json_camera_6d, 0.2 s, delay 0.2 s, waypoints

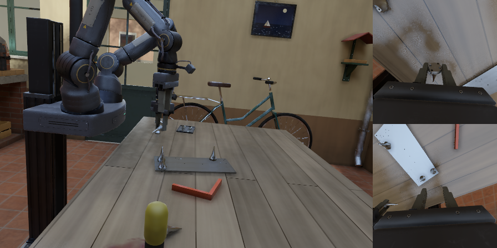R -77 -58 970, -10 96 25, -36 20 -91, 39. L -120 17 1315, -8 98 19, 78 18 -60, 32. Base. Camera 415, 9 -97 -23
{"right": {"position": [-0.077, -0.058, 0.970], "rotation": [0.928, 0.176, -0.330, -0.361, 0.197, -0.911], "gripper": 0.039}, "left": {"position": [-0.120, 0.017, 1.315], "rotation": [0.623, -0.094, 0.776, 0.777, 0.180, -0.603], "gripper": 0.032}, "base": [0.000, 0.000, 0.000]}

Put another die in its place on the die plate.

{"right": {"position": [-0.054, -0.092, 1.042], "rotation": [0.975, 0.192, -0.112, -0.180, 0.388, -0.904], "gripper": 0.044}, "left": {"position": [-0.089, -0.013, 1.289], "rotation": [0.342, 0.195, 0.919, 0.939, -0.091, -0.330], "gripper": 0.000}, "base": [0.000, 0.000, -0.001]}
